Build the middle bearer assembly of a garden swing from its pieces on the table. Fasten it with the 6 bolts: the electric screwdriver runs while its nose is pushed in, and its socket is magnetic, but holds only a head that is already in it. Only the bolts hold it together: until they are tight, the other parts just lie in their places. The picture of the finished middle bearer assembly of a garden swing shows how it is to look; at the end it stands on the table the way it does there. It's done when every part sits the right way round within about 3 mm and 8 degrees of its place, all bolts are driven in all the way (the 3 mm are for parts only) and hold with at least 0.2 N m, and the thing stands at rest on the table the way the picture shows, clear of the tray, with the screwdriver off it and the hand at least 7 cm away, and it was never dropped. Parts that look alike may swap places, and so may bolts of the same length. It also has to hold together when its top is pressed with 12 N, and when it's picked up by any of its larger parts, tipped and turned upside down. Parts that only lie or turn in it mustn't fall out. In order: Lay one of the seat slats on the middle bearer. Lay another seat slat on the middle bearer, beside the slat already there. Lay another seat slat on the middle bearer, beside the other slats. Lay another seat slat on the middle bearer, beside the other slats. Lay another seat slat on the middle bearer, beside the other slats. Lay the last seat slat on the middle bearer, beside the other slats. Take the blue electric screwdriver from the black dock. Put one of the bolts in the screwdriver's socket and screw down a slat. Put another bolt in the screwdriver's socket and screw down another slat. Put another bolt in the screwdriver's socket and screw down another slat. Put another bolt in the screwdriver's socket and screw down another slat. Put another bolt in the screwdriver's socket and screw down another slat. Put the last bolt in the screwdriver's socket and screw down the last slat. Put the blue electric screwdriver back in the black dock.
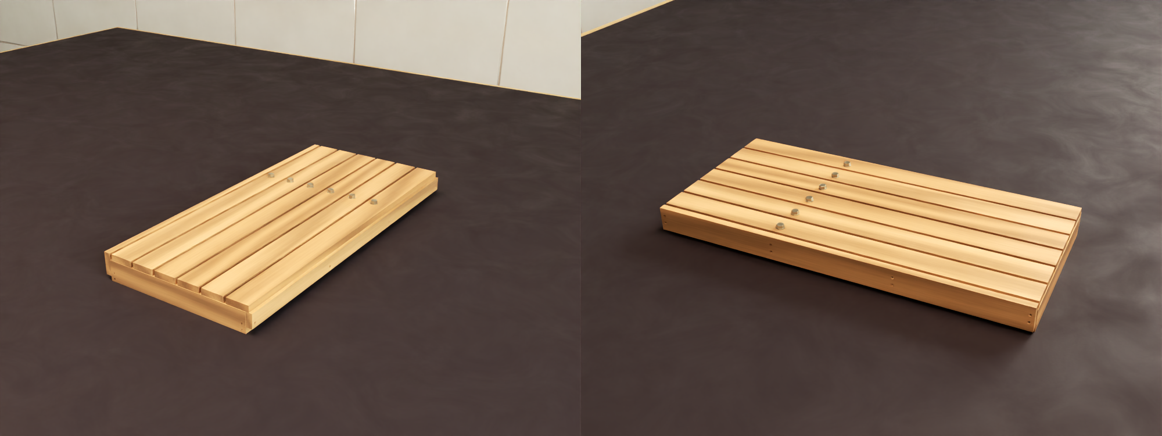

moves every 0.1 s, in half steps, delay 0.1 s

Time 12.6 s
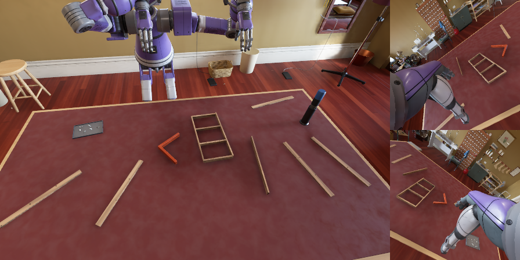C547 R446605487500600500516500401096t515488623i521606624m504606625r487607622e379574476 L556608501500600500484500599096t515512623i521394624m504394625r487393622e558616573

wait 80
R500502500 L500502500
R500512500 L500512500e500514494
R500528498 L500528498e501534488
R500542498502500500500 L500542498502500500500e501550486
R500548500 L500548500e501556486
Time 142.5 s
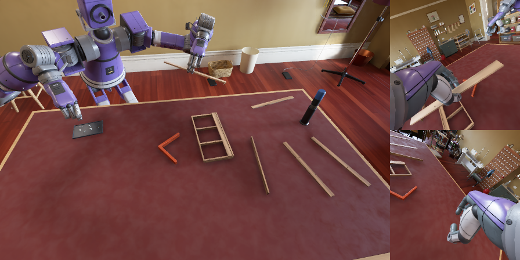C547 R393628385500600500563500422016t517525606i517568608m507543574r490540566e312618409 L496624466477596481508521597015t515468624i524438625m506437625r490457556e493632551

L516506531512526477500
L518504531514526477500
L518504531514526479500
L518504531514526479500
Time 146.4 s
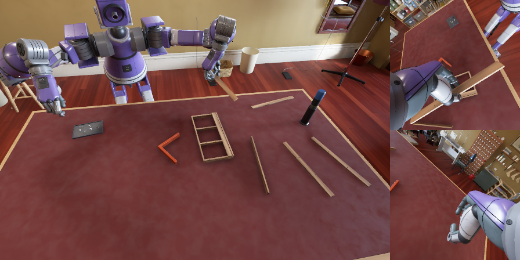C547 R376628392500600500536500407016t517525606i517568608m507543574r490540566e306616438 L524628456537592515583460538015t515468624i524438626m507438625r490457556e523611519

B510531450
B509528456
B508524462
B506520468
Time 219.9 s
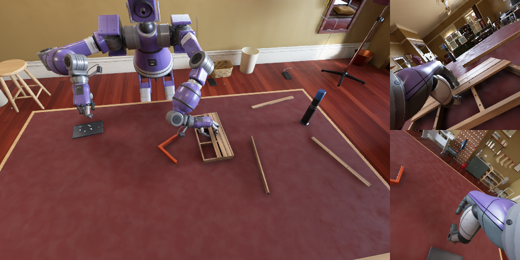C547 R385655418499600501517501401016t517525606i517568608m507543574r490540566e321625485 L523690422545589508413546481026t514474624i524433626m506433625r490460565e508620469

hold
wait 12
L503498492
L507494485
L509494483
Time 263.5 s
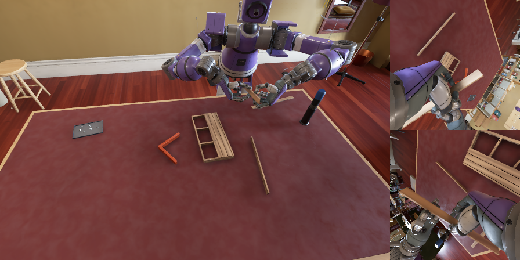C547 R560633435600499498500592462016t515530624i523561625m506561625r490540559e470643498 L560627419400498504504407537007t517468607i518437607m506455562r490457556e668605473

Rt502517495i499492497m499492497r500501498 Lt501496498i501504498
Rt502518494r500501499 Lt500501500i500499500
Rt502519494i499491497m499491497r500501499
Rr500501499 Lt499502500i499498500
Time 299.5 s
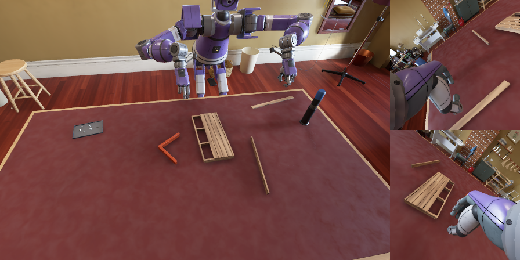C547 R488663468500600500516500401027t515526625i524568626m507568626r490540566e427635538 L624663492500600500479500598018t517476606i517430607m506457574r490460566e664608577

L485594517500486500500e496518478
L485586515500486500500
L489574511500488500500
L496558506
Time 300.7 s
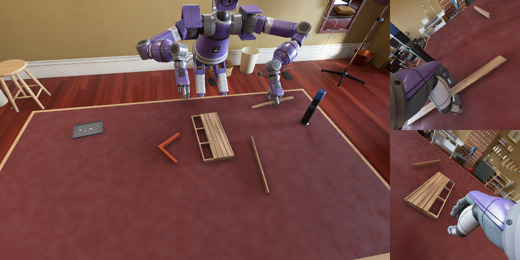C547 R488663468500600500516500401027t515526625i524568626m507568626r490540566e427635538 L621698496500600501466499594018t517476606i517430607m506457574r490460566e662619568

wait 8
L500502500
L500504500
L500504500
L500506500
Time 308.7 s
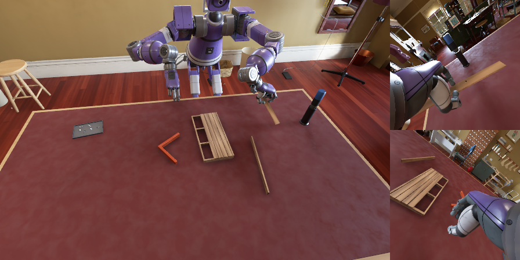C547 R474663461500600500516500401027t515526625i524568626m507568626r490540566e415635532 L594668458516599503403517483006t518468607i518437608m506455563r490456555e604612514

B510469500
B510467500
B510466500
B511465500
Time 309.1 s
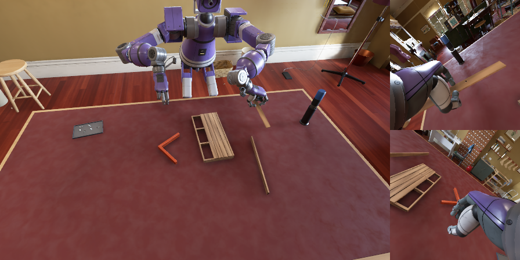C547 R461663454500600500516500401027t515526625i524568626m507568626r490540566e402635525 L580668451517599503403517483006t518468607i518437608m506455563r490456555e591612507

B511463500
B511463500
B512461500
B512462500
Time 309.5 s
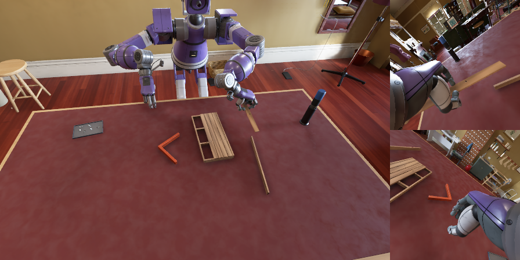C547 R445663447500600500516500401027t515526625i524568626m507568626r490540566e387635518 L565668444517599503403517483006t518468607i518437608m506455563r490456555e575612500

B512461500
B511462500
B511462500
B511464499
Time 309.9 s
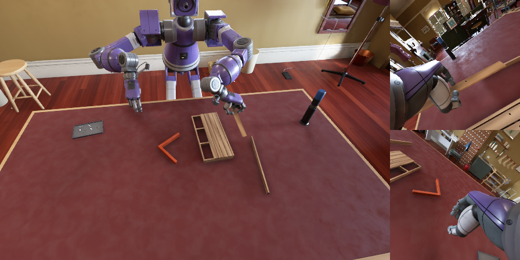C547 R429663439500600500516500401027t515526625i524568626m507568626r490540566e371635510 L549668436517599503403517483006t518468607i518437608m506455563r490456555e559612492

B511465499
B511466500
B510467501
B509469500
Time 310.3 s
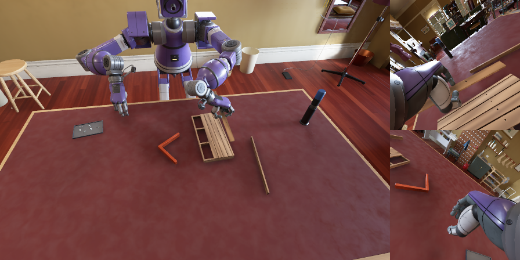C547 R415663432500600500515500401027t515526625i524568626m507568626r490540566e356635503 L534668429517599503403517483006t518468607i518437608m506455563r490456555e545612485

Li501510496 B509471500
B508474500
B507476500
Li502510495 B506479500
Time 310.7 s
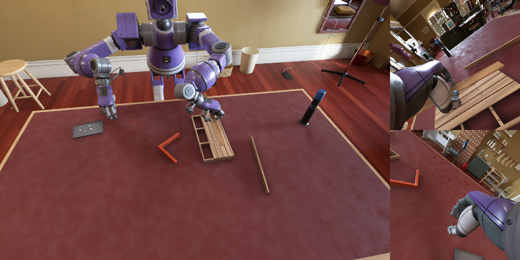C547 R403663426500600500515500401027t515526625i524568626m507568626r490540566e344635497 L523668423517599503403517483006t518468606i518437608m506455563r490456555e532612479

B506482500
B505484500
B504487500
B503491500
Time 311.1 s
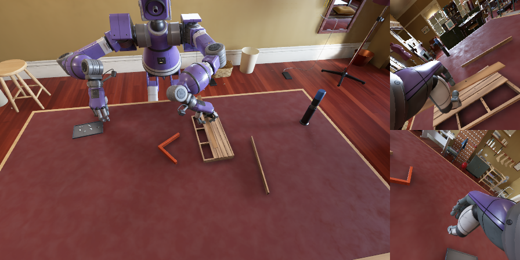C547 R396663423500600500515500401027t515526625i524568626m507568626r490540566e336635493 L515668419517599503403517483006t518468606i518437608m506455563r490456555e525612475

B502495500
hold
hold
hold
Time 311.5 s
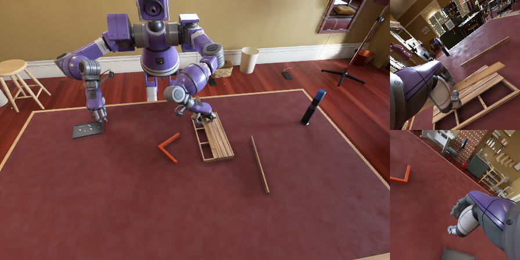C547 R394663422500600500515500401027t515526625i524568626m507568626r490540566e333635492 L514668418517599503403517483006t518468606i518437608m506455563r490456555e522612473

hold
Lt500489494
hold
hold
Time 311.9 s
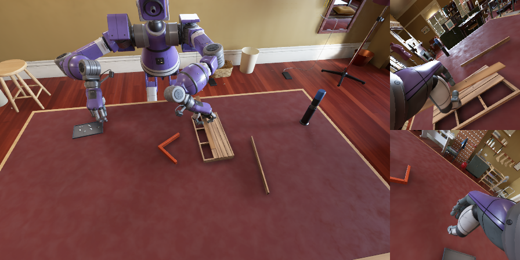C547 R394663422500600500515500401027t515526625i524568626m507568626r490540566e334635492 L514668418516599503403517483006t517468606i518437608m506455563r490456555e522612474

hold
hold
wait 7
Lt502490494
hold
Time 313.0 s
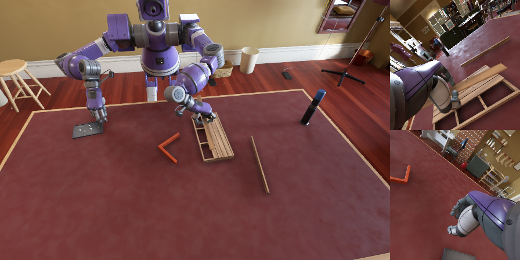C547 R394663422500600500515500401027t515526625i524568626m507568626r490540566e334635492 L514668418516599503403517483006t517468606i518437608m506455563r490456555e522612474

hold
hold
hold
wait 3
Lt500490495
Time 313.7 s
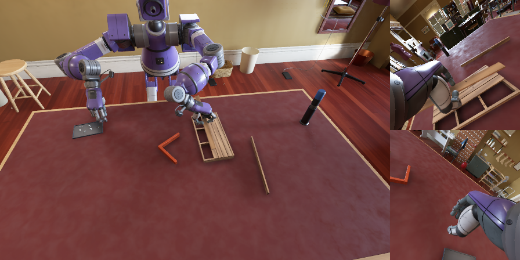C547 R394663422500600500515500401027t515526625i524568626m507568626r490540566e334635492 L514668418516599503403517483006t518468606i518437608m506455563r490456555e522612474

hold
hold
hold
hold
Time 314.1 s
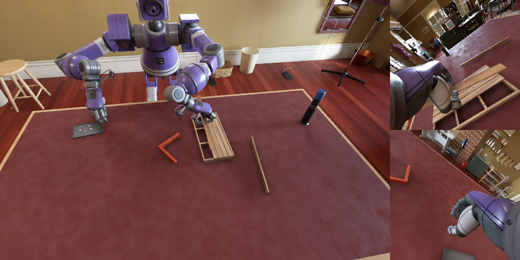C547 R394663422500600500515500401027t515526625i524568626m507568626r490540566e334635492 L514668418516599503403517483006t517468606i518437608m506455563r490456555e522612474

Lt501490495
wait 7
L500506500498500500500
L498516502492500497500e502496502
L496532502486500495500e502492502
L494550504477502494500e502498502
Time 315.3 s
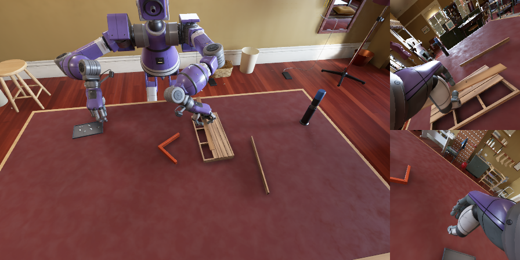C547 R394663422500600500515500401027t515526625i524568626m507568626r490540566e334635492 L513671418518598498403518483006t517468606i518437608m506455563r490456555e522612474

Re500502500 L494560506477502492500i502511494
L498558504481500493500e500524498
L500550502490500497500
L498530498
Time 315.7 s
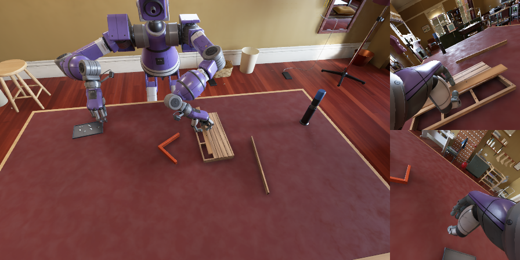C547 R394663422500600500515500401027t515526625i524568626m507568626r490540566e334635492 L513683419523596484404520481006t517468606i519437608m506455563r490456555e523615474

L498520500
L500510500
L500502500
hold
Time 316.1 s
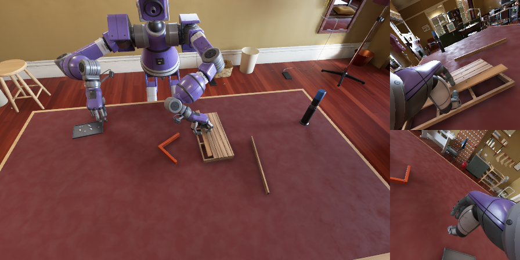C547 R394663422500600500515500401027t515526625i524568626m507568626r490540566e334635492 L513687419523596483404520481006t517468606i519437608m506455563r490456555e522618473

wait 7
Lt502490495
hold
hold
hold
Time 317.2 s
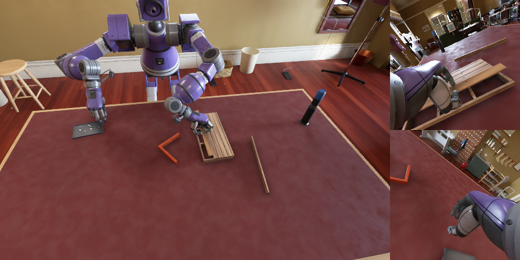C547 R394663422500600500515500401027t515526625i524568626m507568626r490540566e334635492 L513687419523596483404519481006t518468606i519437608m506455563r490456555e522618473

hold
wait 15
L500506500
L502514498
L502520498498500500500
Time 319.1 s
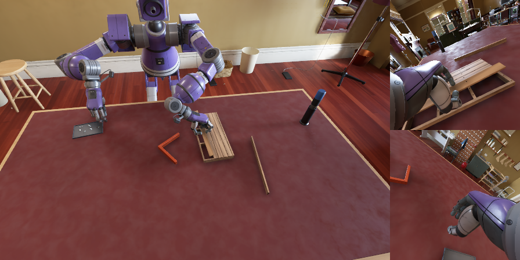C547 R394663422500600500515500401027t515526625i524568626m507568626r490540566e334635492 L513687419523596483404519481007t518468606i519437608m506455563r490456555e522618473

L502522498
L502522498
L502518500498498500500
L500512500
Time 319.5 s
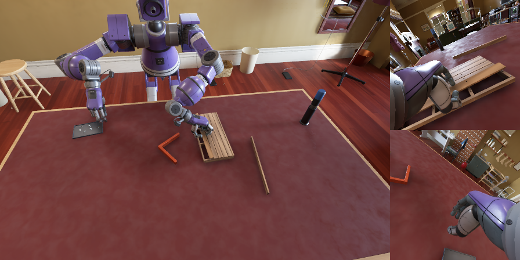C547 R394663422500600500515500401027t515526625i524568626m507568626r490540566e334635492 L513692418523596482404519481007t518468606i519437608m506455563r490456555e521621473

L500506500500500500500
hold
hold
hold
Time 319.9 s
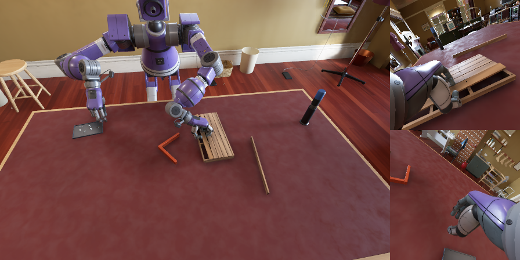C547 R394663422500600500515500401027t515526625i524568626m507568626r490540566e334635492 L513694418523596482404519480006t518468606i519437608m506455563r490456555e521622473

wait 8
Lt500490496
hold
hold
Lt501490495
hold
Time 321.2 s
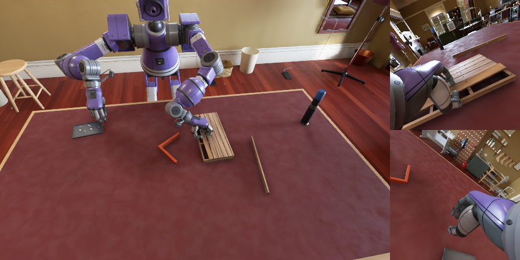C547 R394663422500600500515500401027t515526625i524568626m507568626r490540566e334635492 L513694418523596482404519480007t518468607i519437608m506455563r490456555e521622473

hold
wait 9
L500500500
L500500502500502500500
L500498504502506500500
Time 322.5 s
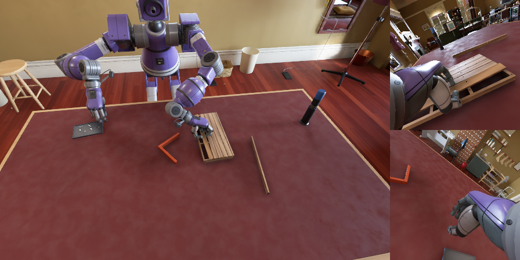C547 R394663422500600500515500401027t515526625i524568626m507568626r490540566e334635492 L513694418523596482404519480007t518468606i519437608m506455563r490456555e521622473

hold
L500500500500502500500
L500500500
hold
hold
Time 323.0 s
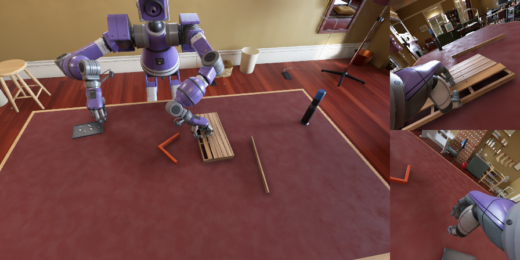C547 R394663422500600500515500401027t515526625i524568626m507568626r490540566e334635492 L513693419522596482403519483007t518468606i519437608m506455563r490456555e522622474

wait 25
Lt501491496i501509495
Lt500496498i500504498
Lt500501500i500499500
hold
